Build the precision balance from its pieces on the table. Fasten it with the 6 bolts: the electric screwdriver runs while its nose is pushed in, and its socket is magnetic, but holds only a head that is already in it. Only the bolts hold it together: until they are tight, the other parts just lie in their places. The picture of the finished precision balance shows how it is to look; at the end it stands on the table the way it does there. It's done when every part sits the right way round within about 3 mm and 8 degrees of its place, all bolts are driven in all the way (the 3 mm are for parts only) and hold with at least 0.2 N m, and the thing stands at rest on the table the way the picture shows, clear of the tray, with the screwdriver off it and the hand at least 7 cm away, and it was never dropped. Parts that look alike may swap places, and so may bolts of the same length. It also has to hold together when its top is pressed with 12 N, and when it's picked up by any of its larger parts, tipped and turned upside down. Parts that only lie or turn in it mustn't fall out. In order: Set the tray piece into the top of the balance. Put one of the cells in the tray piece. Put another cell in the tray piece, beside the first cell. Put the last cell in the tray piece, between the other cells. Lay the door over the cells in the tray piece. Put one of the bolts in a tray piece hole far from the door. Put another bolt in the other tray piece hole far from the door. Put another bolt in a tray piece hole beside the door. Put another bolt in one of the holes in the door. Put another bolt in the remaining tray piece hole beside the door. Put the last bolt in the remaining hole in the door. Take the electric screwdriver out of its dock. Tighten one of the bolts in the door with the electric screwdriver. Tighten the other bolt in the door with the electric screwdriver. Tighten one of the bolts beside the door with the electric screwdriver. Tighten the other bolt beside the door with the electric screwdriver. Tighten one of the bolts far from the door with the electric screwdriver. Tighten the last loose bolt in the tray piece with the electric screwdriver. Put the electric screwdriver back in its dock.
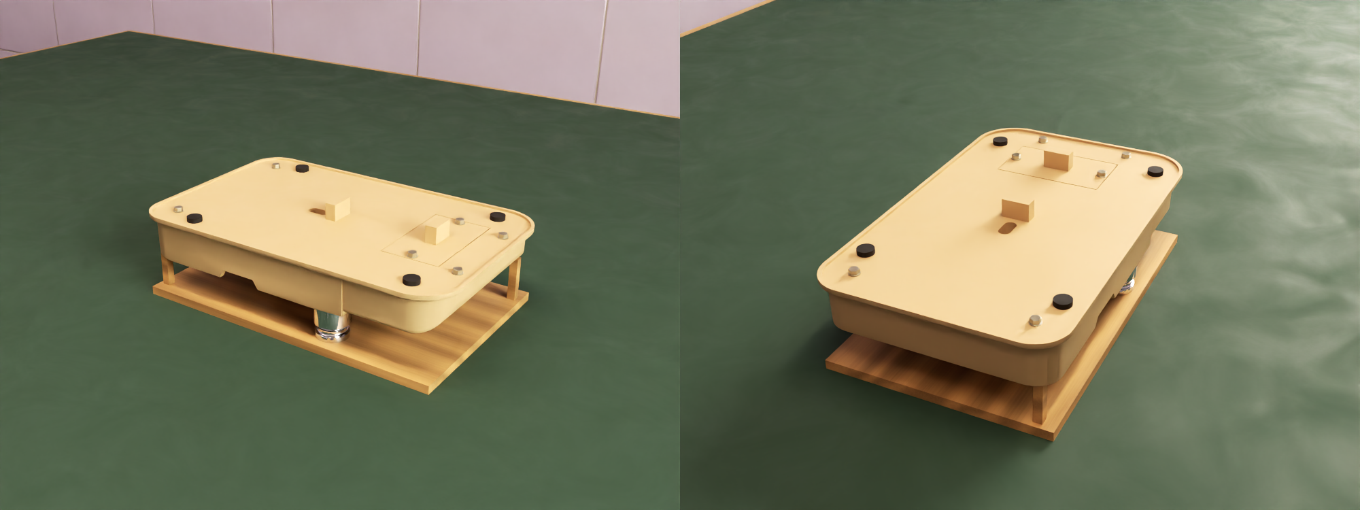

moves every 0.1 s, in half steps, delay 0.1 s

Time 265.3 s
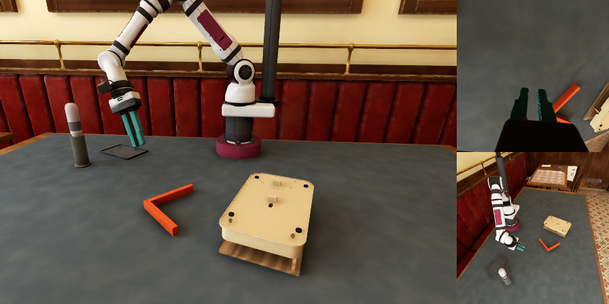C521 R433561428528592473591466477013

R450520602528526514500
R453520605526528515500
R457518606526528515500
R459516606525530517500
R462518603523528517500
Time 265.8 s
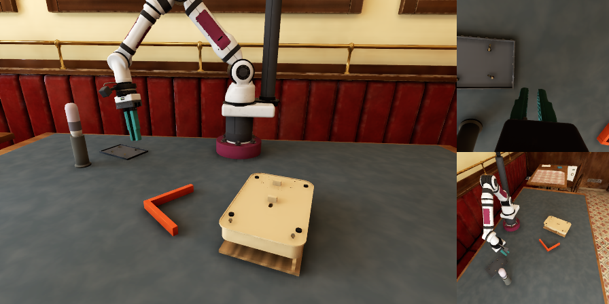C521 R421566456510599488584485448013

R466530591519526516500
R473540574518522514500
R485536544513512509500
R494528519
R498516508504502503500
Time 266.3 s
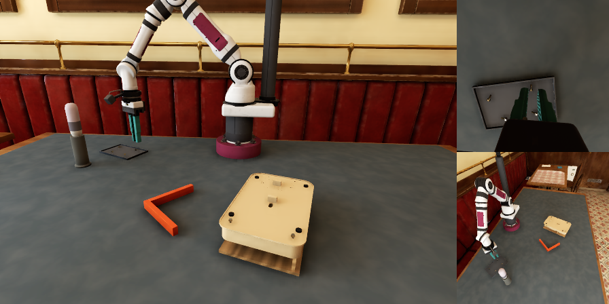C521 R416575472501600499576499435013

hold
R498500500500500500500
hold
hold
hold
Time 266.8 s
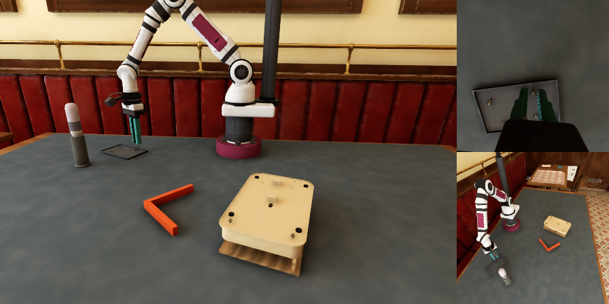C521 R416575472500600499575499434013

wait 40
R498502498
R495508493500496500500
R492514486500492500500
R491522484500490500500
R489526486500490500500
R494524491
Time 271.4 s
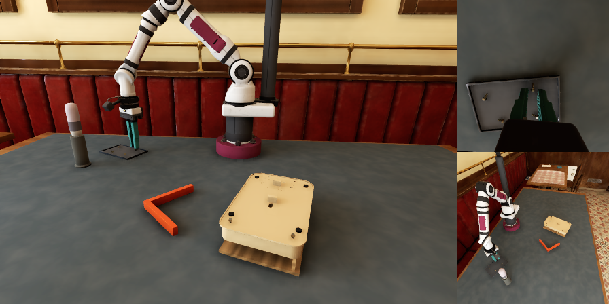C521 R414580469501600499580499439013

R499516496500498502500
hold
hold
hold
R500500500500500500487
hold
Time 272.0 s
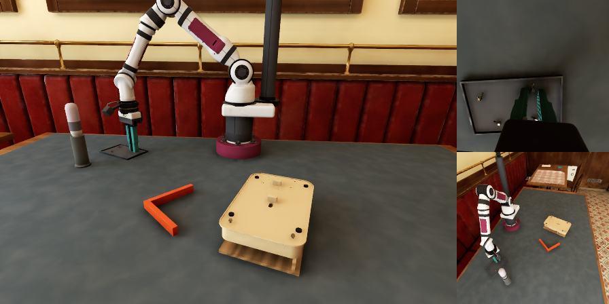C521 R413582468500600499580500440013

hold
hold
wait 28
R500494502
R498482502
R505468493498496498500
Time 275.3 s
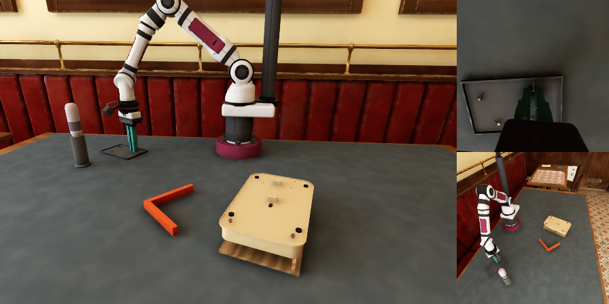C521 R413581469500600499580500440006

R514456480497488493500
R530454461494478487500
R547460438492468480500
R562466422488460477500
R569468418485456475500
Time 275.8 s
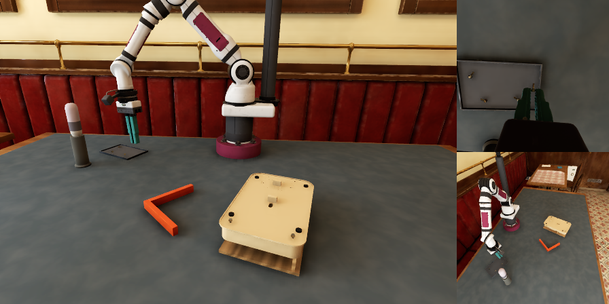C521 R421570458510599496590489457006

R573472418483456474500
R575476419481456472500
R578478424479456473500
R584478427477458473500
R587478429475458473500
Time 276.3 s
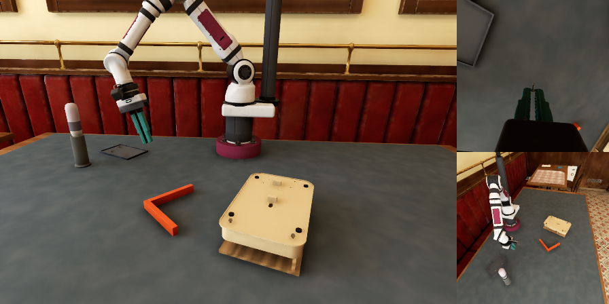C521 R441563437534593490594465500006

R591476430475458473500
R593478432472458474500
R594480437470460474500
R596482437468462473500
R598484438467462473500
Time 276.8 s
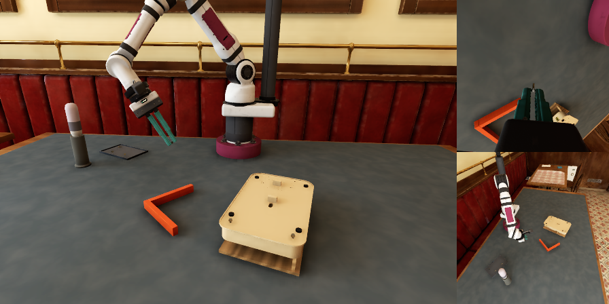C521 R465557419558580488576451543006

R597484440465464471500
R597486443465464471500
R596488445463466472500
R598490446459468472500
R601492450457472469500
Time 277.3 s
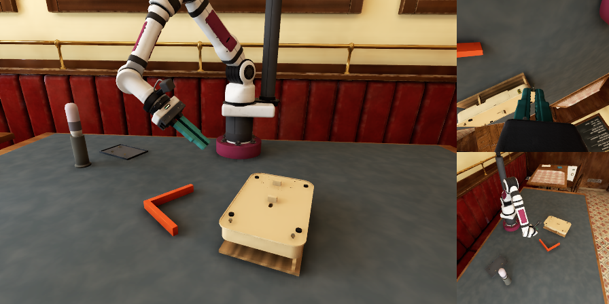C521 R492554403579560489543457580006

R602492457457474469500
R601496461455476471500
R603502465453478470500
R591516471459484472500
R570534475466490477500
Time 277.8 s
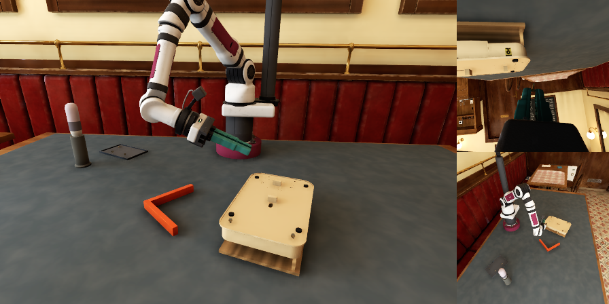C521 R519553392594532492513487598006

R544540484476494485500
R520534494
R506522499496500499500
R500510500
R500504500
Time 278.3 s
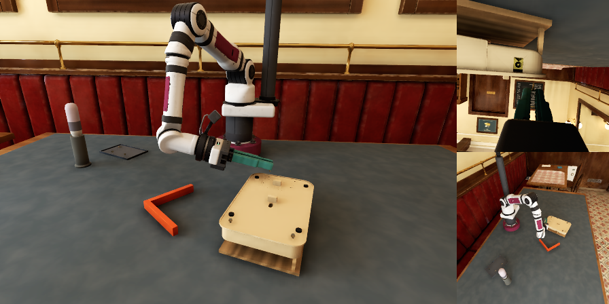C521 R527561389597522492508500600006

hold
hold
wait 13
R500502498502500500500
R498506498508500500500
R498510498513500498500
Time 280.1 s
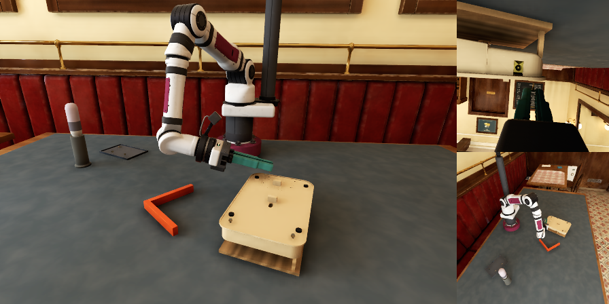C521 R527561389597523492508499600006

R498510498512502500500
R498510498510502500500
R498508498
R500504498
R502502498
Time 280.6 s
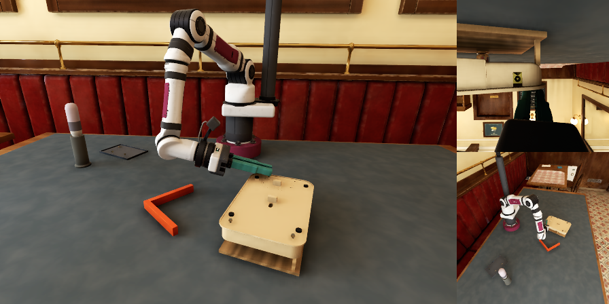C521 R527564388597522493509490599006

hold
R500502498
R498502500
R496502497
hold
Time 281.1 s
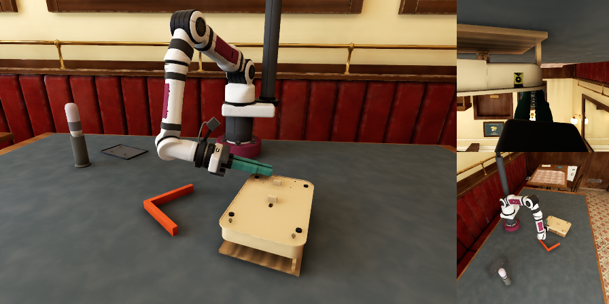C521 R527564388597522493509490599006

R500502498
R504500499
R502500502
hold
R496500501
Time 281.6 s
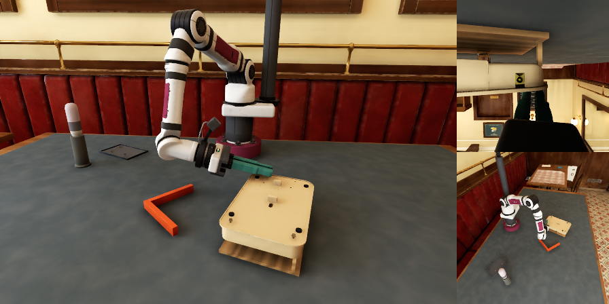C521 R527564388597522493509490599006

R498502500
R500502498
R502500498
R502498500
R500498502
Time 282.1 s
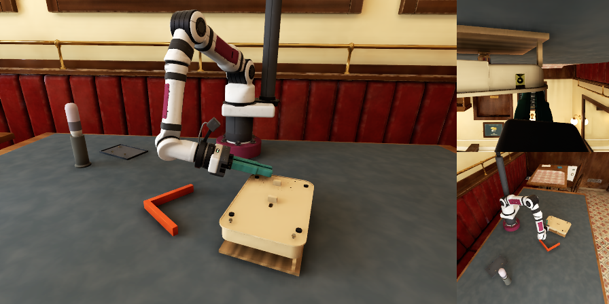C521 R527564388597523493509490599006

R498500502
R496502499
R498502498
R500504498
hold
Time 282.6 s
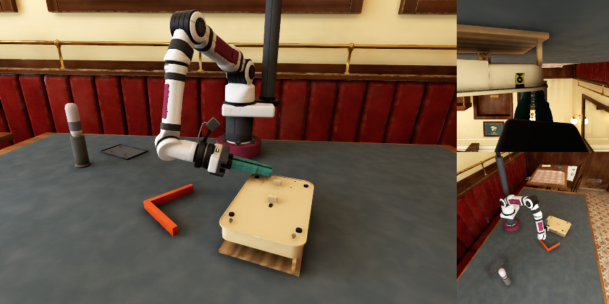C521 R527564388597522493509490599006

R500504500
hold
hold
hold
hold
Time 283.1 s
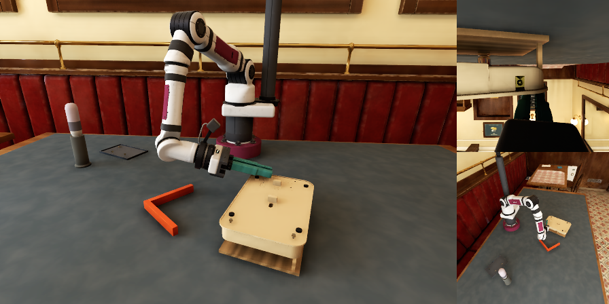C521 R527565388597522493509490599006

hold
hold
hold
hold
hold
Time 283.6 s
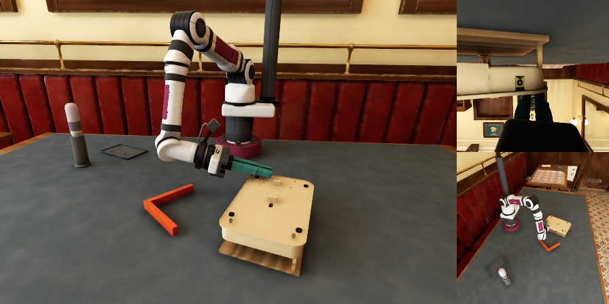C521 R527565388597522493509490599006

hold
hold
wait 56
R500500500500500500514
R500500500500500500507
hold
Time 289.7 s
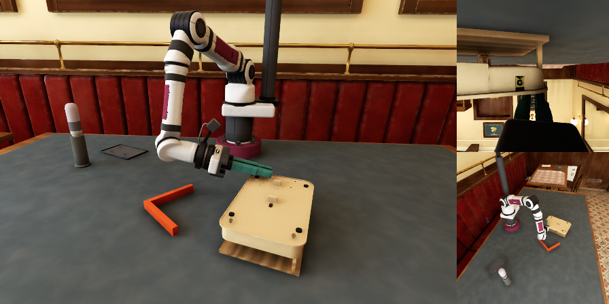C521 R527565388597522493509490599006

hold
hold
R496492499
R494482499
R485474503502500502500
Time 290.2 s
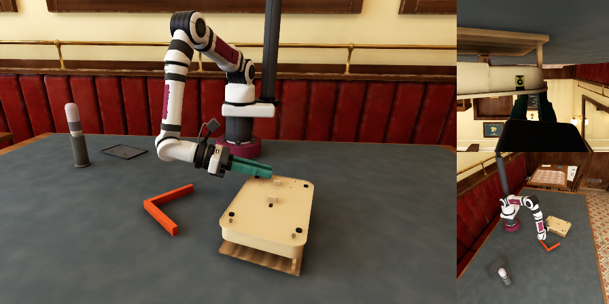C521 R526563388597522493509490599013

R474470507503500507500
R451474513503502515500
R426484522506502524497
R409492527509504528507
R403498528512506531500
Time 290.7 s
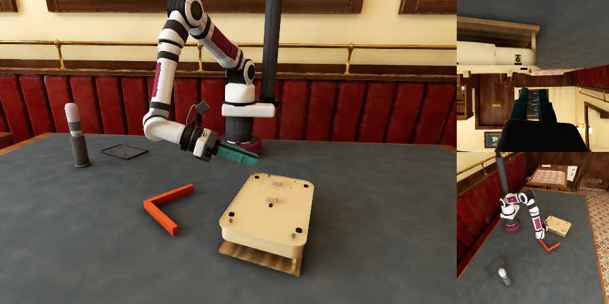C521 R513557391593536492513488598012

R402498532512506531500
R403496536512508531500
R403496540512510531500
R400498542512510531500
R399504546512510531500
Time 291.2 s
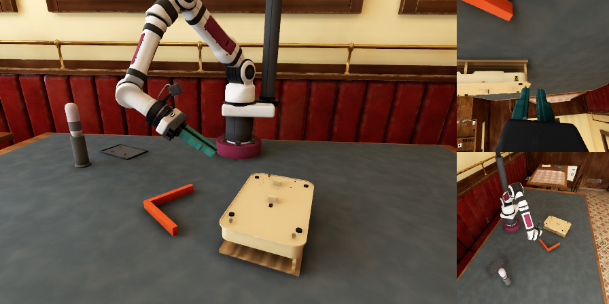C521 R487556401579561490526483595010

R401508550512512531500
R402510552512512531500
R406510553512512531500
R406510553513514529500
R404512555513514529500
